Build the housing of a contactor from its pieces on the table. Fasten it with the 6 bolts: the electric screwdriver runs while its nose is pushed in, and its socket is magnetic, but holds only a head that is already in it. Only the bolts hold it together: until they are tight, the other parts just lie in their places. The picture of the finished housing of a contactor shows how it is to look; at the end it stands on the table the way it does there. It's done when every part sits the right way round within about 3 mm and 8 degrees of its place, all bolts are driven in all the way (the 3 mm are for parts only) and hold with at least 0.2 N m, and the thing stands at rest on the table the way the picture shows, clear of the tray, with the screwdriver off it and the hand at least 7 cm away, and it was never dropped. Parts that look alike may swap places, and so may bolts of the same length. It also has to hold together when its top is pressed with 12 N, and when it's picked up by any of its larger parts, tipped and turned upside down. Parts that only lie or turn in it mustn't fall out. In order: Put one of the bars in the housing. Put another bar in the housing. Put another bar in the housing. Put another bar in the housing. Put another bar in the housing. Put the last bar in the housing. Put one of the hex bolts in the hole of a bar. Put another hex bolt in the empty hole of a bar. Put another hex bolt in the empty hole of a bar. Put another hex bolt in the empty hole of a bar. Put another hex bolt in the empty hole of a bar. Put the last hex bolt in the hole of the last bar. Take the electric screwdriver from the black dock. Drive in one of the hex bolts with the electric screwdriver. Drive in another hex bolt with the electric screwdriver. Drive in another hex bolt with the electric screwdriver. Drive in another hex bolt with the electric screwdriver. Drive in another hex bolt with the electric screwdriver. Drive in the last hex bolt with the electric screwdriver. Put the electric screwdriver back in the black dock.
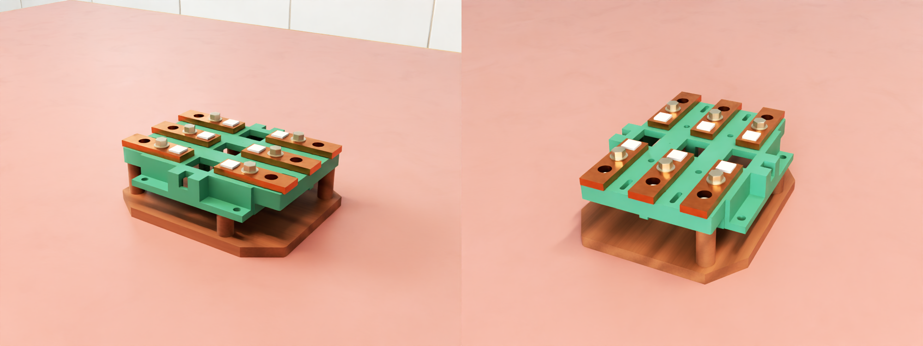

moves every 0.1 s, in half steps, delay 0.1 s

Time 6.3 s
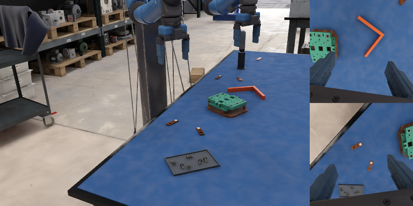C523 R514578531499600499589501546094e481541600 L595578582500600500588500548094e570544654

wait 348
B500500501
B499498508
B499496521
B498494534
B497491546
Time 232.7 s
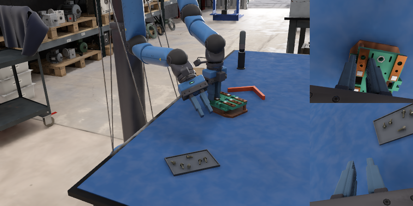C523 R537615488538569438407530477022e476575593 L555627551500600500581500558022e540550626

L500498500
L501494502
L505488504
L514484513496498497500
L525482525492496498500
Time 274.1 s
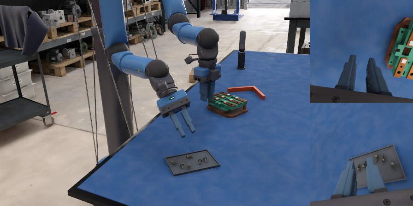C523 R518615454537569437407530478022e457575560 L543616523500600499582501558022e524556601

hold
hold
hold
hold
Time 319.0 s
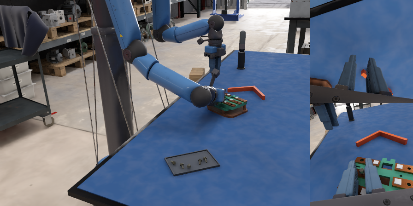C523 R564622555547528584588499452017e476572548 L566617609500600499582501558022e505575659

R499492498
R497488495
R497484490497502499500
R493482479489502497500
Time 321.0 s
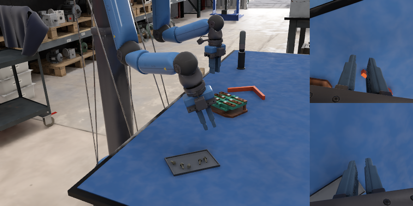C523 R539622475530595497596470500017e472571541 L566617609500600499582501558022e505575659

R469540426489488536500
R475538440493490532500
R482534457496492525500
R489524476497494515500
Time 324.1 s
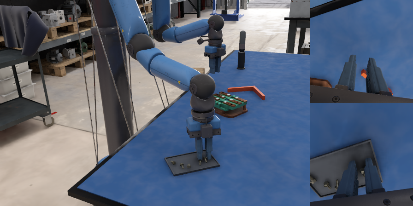C523 R532637456501600491599500512017e484562524 L566617609500600499582501558022e505575659

R498502501
hold
hold
hold
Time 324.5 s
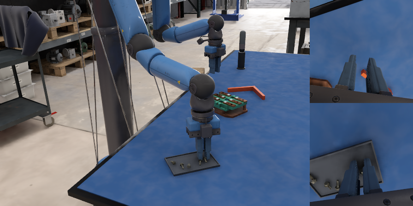C523 R531637456501600491599500513011e484562524 L566617609500600499582501558022e505575659

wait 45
R503498501
R503494501
R504484507499502494500
R510474517498506488500
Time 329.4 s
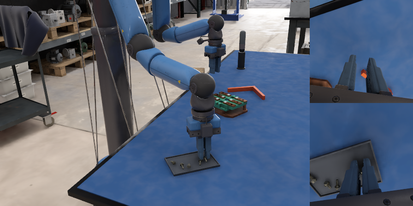C523 R532636457503600491599498512010e483563525 L566617609500600499582501558022e505575659

R521464529497508479500
R533456541499510470500
R542454557503514464500
R550456568508516457500
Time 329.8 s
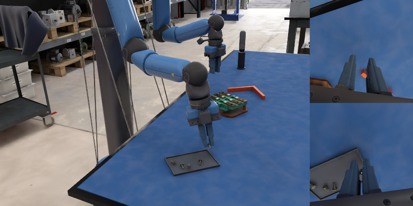C523 R538626466523597489597478504010e476569535 L566617609500600499582501558022e505575659

R554464575515516457500
R554472579524514461500
R555480584532514463500
R555484588540514468500
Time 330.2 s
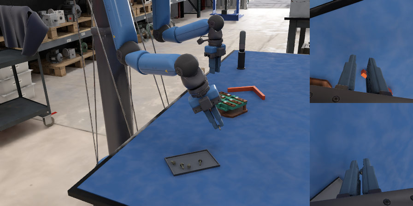C523 R549620480547588497588453490010e471572543 L566617609500600499582501558022e505575659

R555488593544512473500
R553490594548512475500
R553490594553512479500
R552490595556510482500
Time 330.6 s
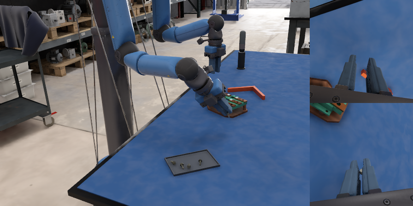C523 R560618500564574519575445463010e468573548 L566617609500600499582501558022e505575659

R550492596558508485500
R547494595560508491500
R546494593563508497500
R545496596562506499500
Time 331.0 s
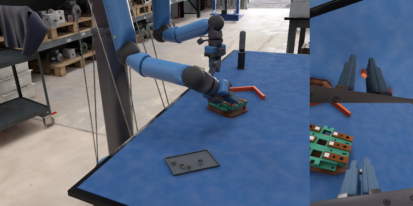C523 R573616524572552546567465434010e470573549 L566617609500600499582501558022e505575659

R543498588559504503500
R538500575553504504500
R530504557542502506500
R519508542529502507500
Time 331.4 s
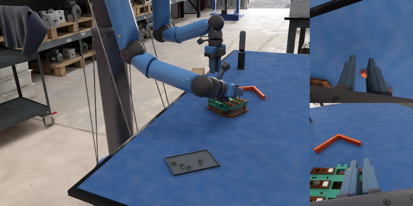C523 R580616539573535559565492425010e474572549 L566617609500600499582501558022e505575659

R511506524515502503500
R503506510507500501500
R499504503
R497504499
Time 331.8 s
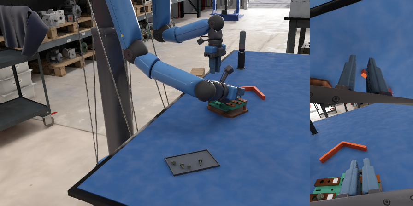C523 R582618544572529563565502424010e477572548 L566617609500600499582501558022e505575659

R499502498
hold
hold
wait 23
R499504503
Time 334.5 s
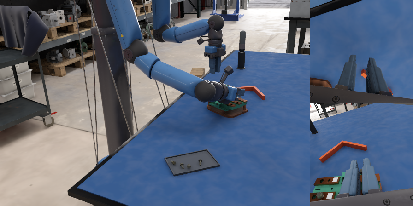C523 R582618544572529563565502424010e477571548 L566617609500600499582501558022e505575659

R498506504
R498506501
R500506500
hold
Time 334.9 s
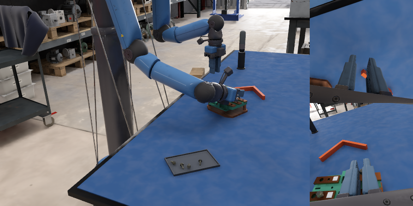C523 R582619544572529563565502424010e477571548 L566617609500600499582501558022e505575659

R498502501
hold
R497500499
R499500498
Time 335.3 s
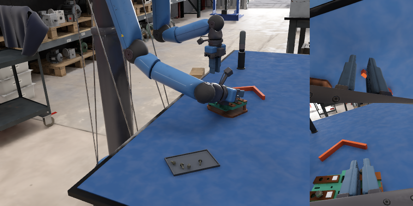C523 R582620544572529563565502424010e477571548 L566617609500600499582501558022e505575659

R501502497
R502502499
R500504500
R500506500
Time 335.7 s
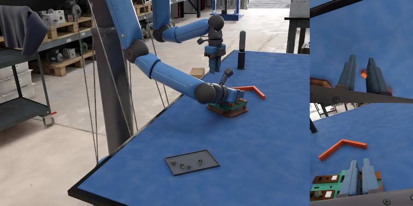C523 R582620544572529563565502424010e478571548 L566617609500600499582501558022e505575659

R500508500
R501506502
hold
hold
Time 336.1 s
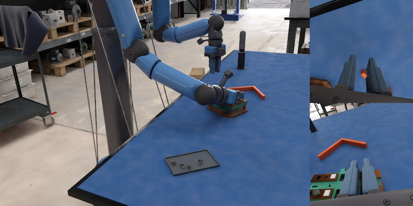C523 R582622544572529563565502424010e478571547 L566617609500600499582501558022e505575659

hold
hold
hold
hold
hold
hold
hold
hold
hold
R500500500
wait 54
R500500500500500500514
R500500500500500500507
hold
hold
R498498501
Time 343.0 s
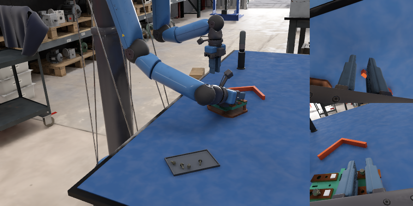C523 R582622544572529563565502424018e478571547 L566617609500600499582501558022e505575659

R497494499
R496490498
R495484496
R491482489496500500500
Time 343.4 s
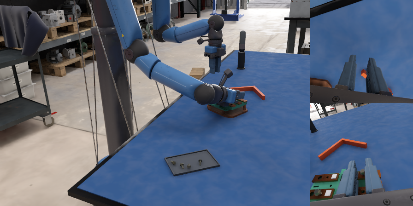C523 R581620544572529563565502424017e477572548 L566617609500600499582501558022e505575659

R487480477487500498500
R478482466477500497500
R467488450469500497500
R460492433460500498500
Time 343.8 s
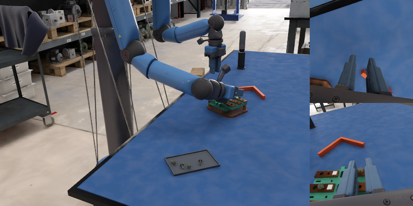C523 R579617539573535559565494424017e473572549 L566617609500600499582501558022e505575659

R459494420451500498500
R458498411446498503500
R457502407447498507500
R457504407449498511500
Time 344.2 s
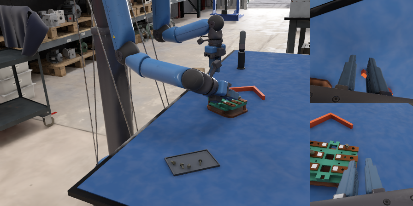C523 R569615522572553544565468432017e468573550 L566617609500600499582501558022e505575659

R456506410451496514500
R452506408453496518500
R450508404455496521500
R452508403457496525500
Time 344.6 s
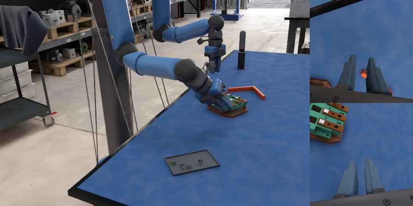C523 R557616499563575519572451451017e468573548 L566617609500600499582501558022e505575659

R453506405459496525500
R450510409464494530500
R448514412469492534500
R446522413475492537500
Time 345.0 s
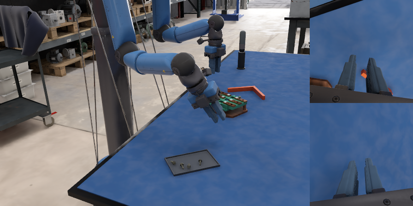C523 R546618478546589497584456468017e471572542 L566617609500600499582501558022e505575659

R448532417482492540500
R449538423489492541500
R453542433496492541500
R458540443498492538500
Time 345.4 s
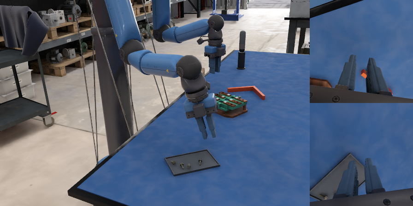C523 R536624463522597489594476477017e476569534 L566617609500600499582501558022e505575659

R469534458501494530500
R480526472503496521500
R490516487502498512500
R495508496500498504500
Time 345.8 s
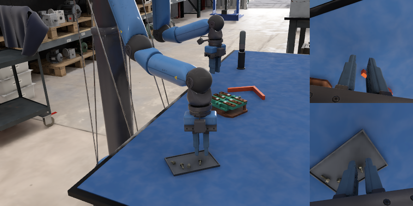C523 R529633453499600491598499482017e483561522 L566617609500600499582501558022e505575659

hold
hold
hold
hold
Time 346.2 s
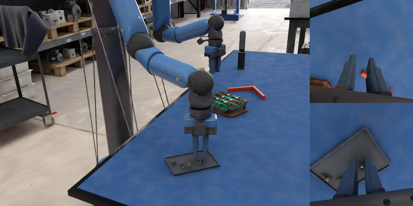C523 R528633452498600491598500483017e483561522 L566617609500600499582501558022e505575659

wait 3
R500500500
R500506500
R498512501500502500500
R497514499
R499512498
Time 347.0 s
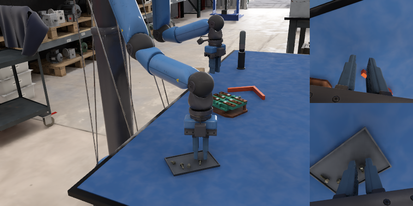C523 R528635452498600491598500482017e484561522 L566617609500600499582501558022e505575659

R500506500
R498502501500500500482
R500502500
R500502500
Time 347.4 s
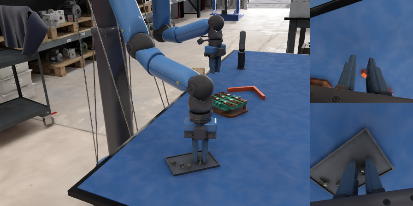C523 R528637452498600491598500482017e484561522 L566617609500600499582501558022e505575659

hold
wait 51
R499498498
R500492500
R507480508499502494500
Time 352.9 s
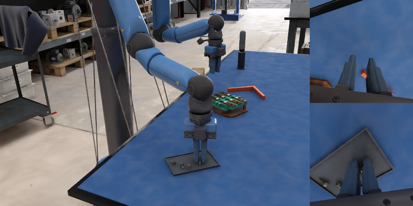C523 R528637452498600491598500482010e484561521 L566617609500600499582501558022e505575659

R513470518498504488500
R522460531497504479500
R535454545497506470500
R541454560501508461500
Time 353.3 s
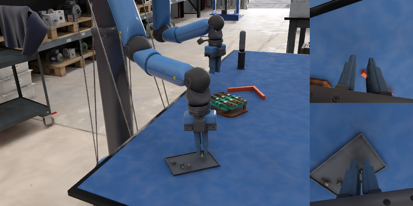C523 R532629457510599488597487479010e478567531 L566617609500600499582501558022e505575659

R544458569506510458500
R545466576513510458500
R548472581521508460500
R551480586528508464500
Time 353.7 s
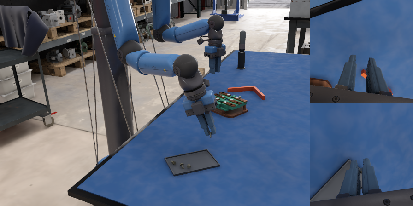C523 R540621470536593491589463472010e472571540 L566617609500600499582501558022e505575659

R551488590534506467500
R548492592540506470500
R544492594544504473500
R543492595546504476500
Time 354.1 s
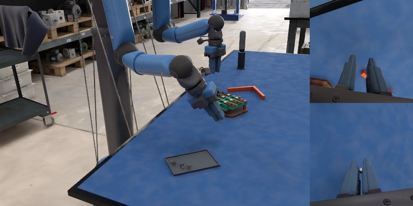C523 R551618490558581510576451456010e467573547 L566617609500600499582501558022e505575659

R544494594548504480500
R546496593552502482500
R549496594556502484500
R549496594557502491500
